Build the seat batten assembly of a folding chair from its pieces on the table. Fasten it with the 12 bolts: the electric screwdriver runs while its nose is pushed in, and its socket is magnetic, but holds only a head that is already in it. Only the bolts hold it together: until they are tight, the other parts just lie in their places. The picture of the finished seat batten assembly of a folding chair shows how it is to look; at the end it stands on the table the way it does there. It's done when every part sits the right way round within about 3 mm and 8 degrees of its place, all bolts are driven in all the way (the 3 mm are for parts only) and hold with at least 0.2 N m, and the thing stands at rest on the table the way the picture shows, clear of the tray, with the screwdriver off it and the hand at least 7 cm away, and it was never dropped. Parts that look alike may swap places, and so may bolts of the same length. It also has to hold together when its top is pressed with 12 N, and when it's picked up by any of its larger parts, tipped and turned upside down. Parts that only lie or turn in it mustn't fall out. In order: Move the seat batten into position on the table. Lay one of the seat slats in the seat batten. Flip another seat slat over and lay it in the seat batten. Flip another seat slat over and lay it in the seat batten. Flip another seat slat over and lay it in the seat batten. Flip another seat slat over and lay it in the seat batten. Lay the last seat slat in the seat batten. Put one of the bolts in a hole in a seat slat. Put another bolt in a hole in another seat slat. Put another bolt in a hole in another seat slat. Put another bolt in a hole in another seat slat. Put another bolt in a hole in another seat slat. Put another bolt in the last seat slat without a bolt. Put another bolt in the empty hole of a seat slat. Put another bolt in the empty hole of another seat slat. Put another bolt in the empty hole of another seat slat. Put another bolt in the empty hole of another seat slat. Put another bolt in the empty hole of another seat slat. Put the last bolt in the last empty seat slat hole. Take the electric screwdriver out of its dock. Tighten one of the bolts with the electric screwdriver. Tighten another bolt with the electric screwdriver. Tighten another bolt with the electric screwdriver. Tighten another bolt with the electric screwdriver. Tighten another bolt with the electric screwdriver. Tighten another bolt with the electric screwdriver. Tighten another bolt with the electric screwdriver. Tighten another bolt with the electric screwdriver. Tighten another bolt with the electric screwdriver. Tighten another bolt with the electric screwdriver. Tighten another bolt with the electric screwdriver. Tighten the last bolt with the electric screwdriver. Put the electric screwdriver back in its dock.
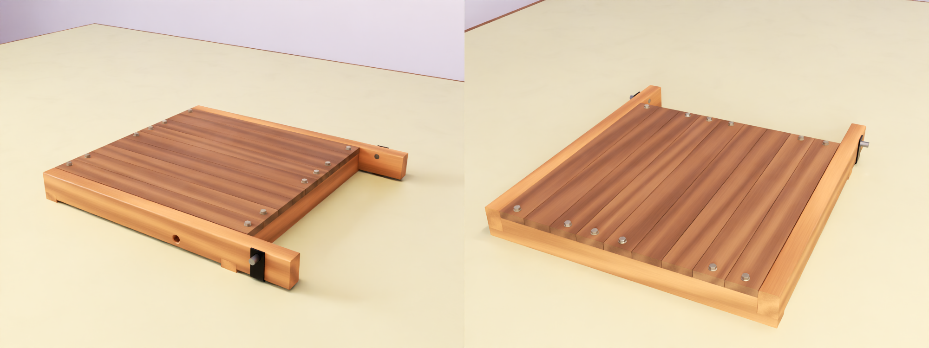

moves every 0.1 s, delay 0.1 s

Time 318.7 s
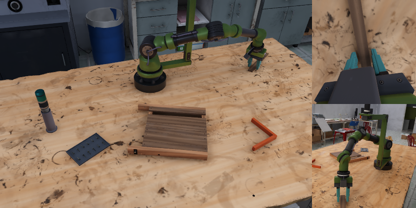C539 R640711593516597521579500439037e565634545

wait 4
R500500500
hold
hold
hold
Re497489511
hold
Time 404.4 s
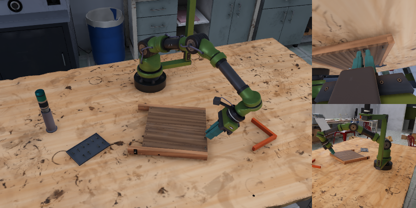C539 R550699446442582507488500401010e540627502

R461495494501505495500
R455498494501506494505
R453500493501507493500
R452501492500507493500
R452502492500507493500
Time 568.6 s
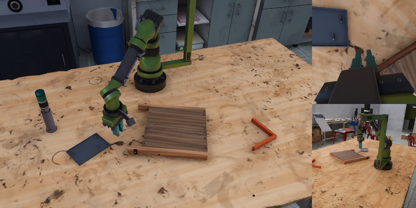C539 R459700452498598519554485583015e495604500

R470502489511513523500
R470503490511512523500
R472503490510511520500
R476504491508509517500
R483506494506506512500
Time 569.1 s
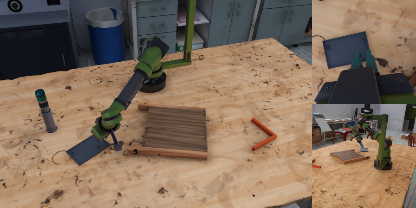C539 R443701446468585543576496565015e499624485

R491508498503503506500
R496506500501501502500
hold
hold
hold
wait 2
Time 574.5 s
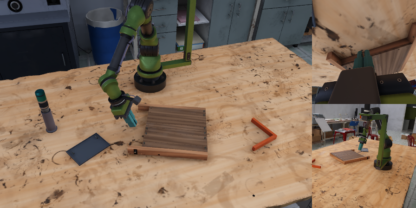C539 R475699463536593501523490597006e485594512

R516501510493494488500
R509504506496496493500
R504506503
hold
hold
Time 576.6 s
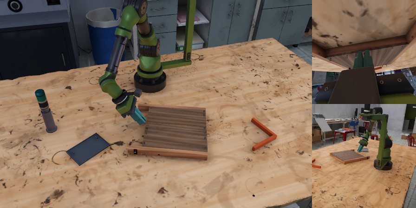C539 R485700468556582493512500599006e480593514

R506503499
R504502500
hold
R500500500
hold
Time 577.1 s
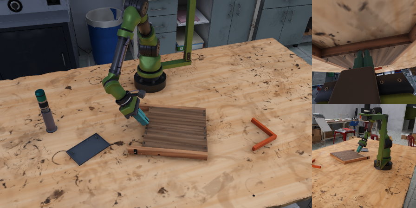C539 R488702468556582494512500599006e481594513

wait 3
R500501500
R500502500
R500502500
R500502500
R500502500
R500502500
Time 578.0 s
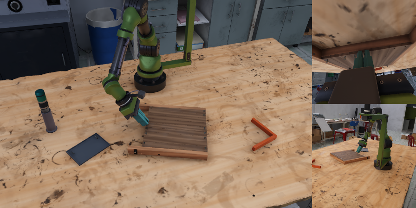C539 R488702468556582494511500599006e481594513

R500502500
R500502500
R500502500
R500502500
R500502500
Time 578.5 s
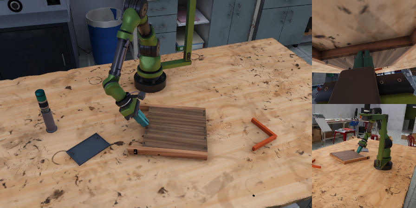C539 R488703468556582494511500599006e480595512

R500502500
R500502500
hold
hold
hold
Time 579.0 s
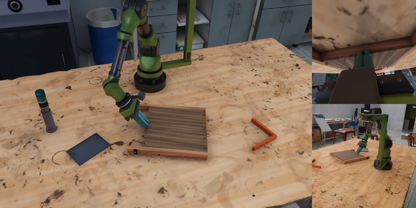C539 R488704468557582493512500599006e480595511

hold
R500501500500500500514
R500501500500500500504
hold
hold
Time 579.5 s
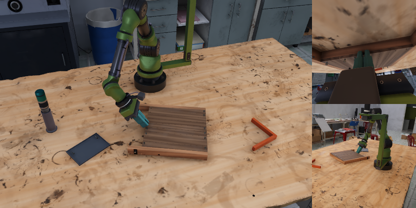C539 R488704468557582493512500599010e480595511

hold
R500500501
R500497500
R499494500
R498492500
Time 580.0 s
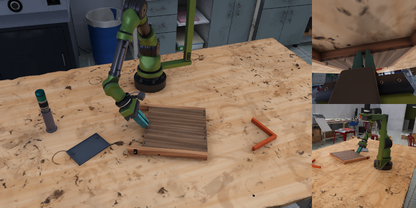C539 R488704468557582494511500599010e480595512

R498494499
hold
R500499500
hold
hold
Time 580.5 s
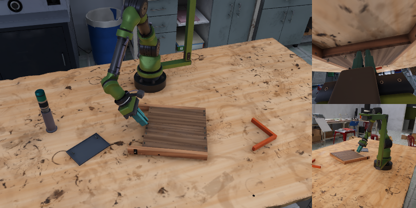C539 R487701468557582493512500599010e480594513

Re505501498
hold
hold
hold
hold
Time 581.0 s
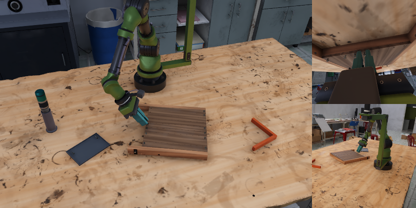C539 R488701468557582494511500599010e482594513

hold
hold
hold
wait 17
R499499500
R497495500
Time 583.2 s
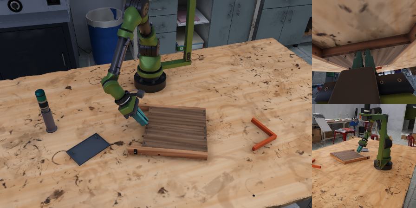C539 R487701468557582493512500599010e482594513

R491492497500502502500
R479492492501504504500
R468495487502506506503
R459498483503509509500
R454500480503511511500
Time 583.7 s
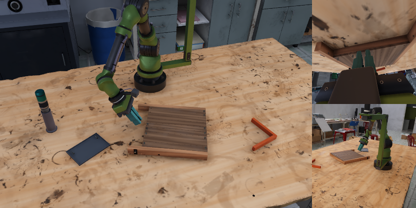C539 R479698465552585492517499599010e481594513

R452502480503511511500
R452503480504512511500
R452503480505513512500
R453502480505513512500
R453502480505512512500
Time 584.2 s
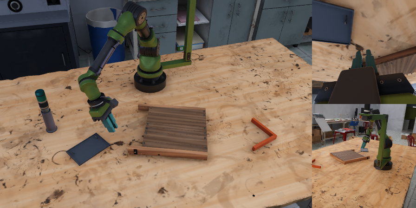C539 R453699454531594490538497592013e479600506

R452503481505512512500
R452503481505512511500
R454503482505512510500
R458505483505510509500
R463507486504508508500
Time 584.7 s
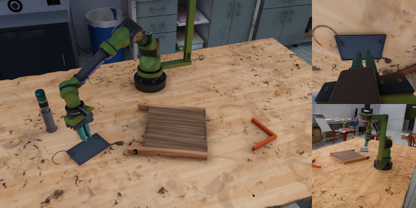C539 R427700444510599495559498581013e474612495

R471508489503507506500
R480510492502505504500
R489510496
R497508499
R500504500
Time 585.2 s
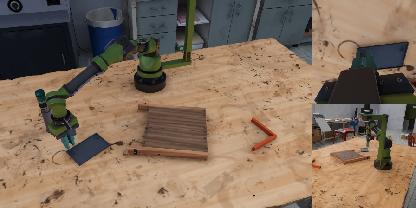C539 R414704439500600501567499574013e468625489

hold
hold
hold
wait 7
R500501499500500501497
R502502497499501502500
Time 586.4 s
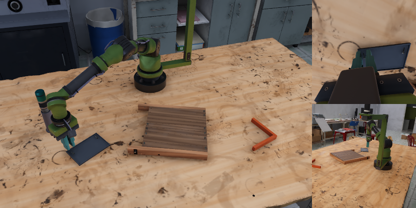C539 R413705439500600500567500574013e468625489

R504504495497501503507
R507506492495500504500
R509508490494500505500
R507508492495500504500
R504507496497501503500
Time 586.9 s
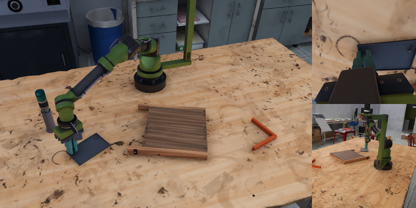C539 R416709435493600493567510573010e473623488

R502506498
R500505499
hold
R500501500500500500490
hold
hold
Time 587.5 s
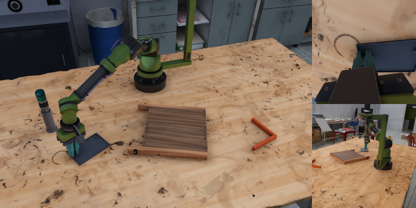C539 R417711434491599492568512573010e474623488

hold
hold
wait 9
R501497501
R502491502500499500500
R512486505500497500500
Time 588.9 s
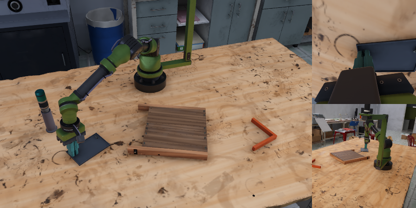C539 R417711434491599492568512572006e475623488

R527485511501495499500
R540487517501493499500
R546491521502491499500
R548495523502490498500
R549496523502490498500
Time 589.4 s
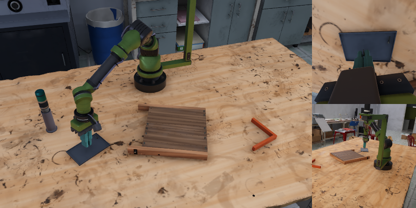C539 R433704441493599491560511579006e485610494

R550496523503489498500
R550497523503488499500
R549497522503489499500
R549497521503489498500
R549496522503489498500
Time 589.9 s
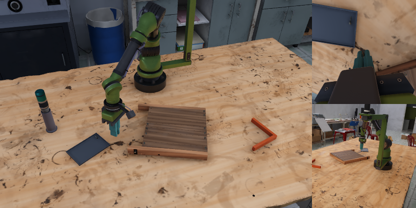C539 R460702453497600494542507590006e498597507

R549496523502489499500
R548496522502489499500
R547496522503489499500
R545497521503491499500
R542499519502492499500
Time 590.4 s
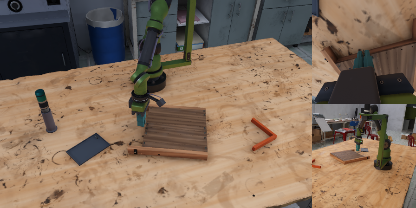C539 R486700465499600498522502597006e506590520

R535502516501494500500
R527505512501495500500
R517507508
R507509504
R502507501
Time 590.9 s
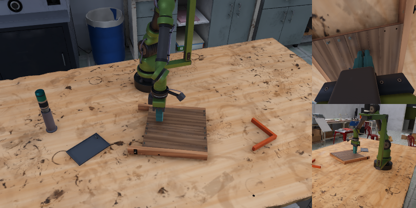C539 R503701473500600500512500599006e510588526

R500503500
R500501500500499500500
hold
hold
hold
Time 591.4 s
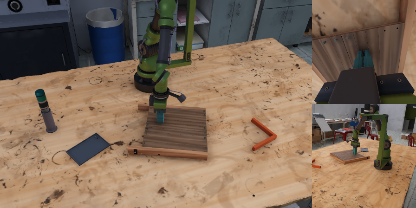C539 R504703473500600500511500599006e510589525

R499500499
R499501499
R499502499
hold
R500502500
hold
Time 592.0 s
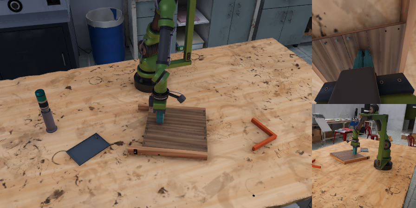C539 R503703473500600500511500599006e510589525

R500502500500501500515
R500502500500501500509
R500502500500500500500
hold
hold
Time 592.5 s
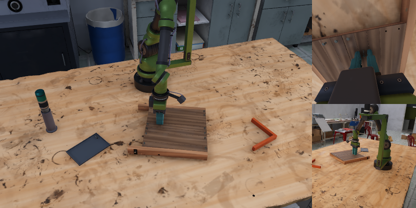C539 R503704473500600500512500599015e511589524

hold
hold
hold
hold
hold
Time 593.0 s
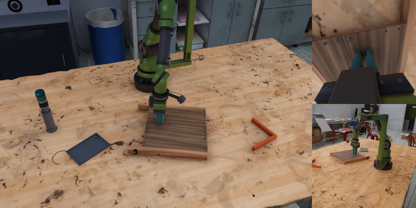C539 R503704473500600500512500599015e510589524

hold
hold
hold
hold
hold
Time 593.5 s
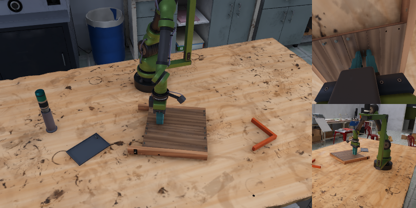C539 R503704473500600500512500599015e510589524

hold
hold
R499497501500500503500
R499494501501500507500
R498493501502500514500
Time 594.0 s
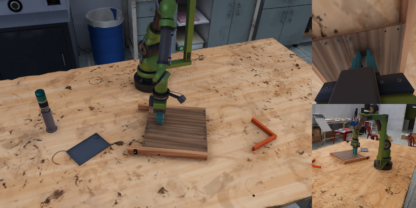C539 R503703473497600500512500599015e511589525

R496493501503500522500
R496492500503500526500e534512504
R497491499503500526500
R497490499502500524500
R498491500501500521500
